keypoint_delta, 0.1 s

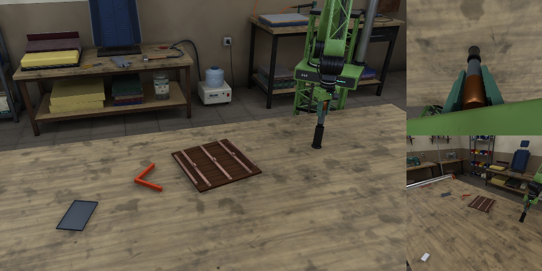R 541 705 1398, 0 100 0, -91 0 -41, 30. Base. Camera 874, 0 50 87, 100 1 0

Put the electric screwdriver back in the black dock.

R500504500491500496509500504
